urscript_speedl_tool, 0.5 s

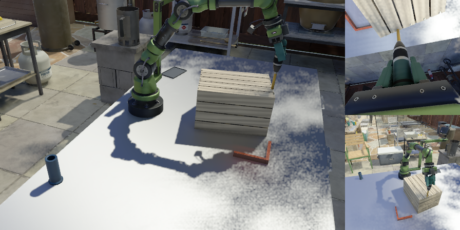R 441 406 1151, 41 90 -13, 33 -2 94, 39. Camera 745, 2 51 86, 100 -3 0

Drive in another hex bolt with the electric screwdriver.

speedl(in_tool([-0.001, 0.001, 0.002, 0.00, 0.00, 0.00]), a=5)
rq_move(255)
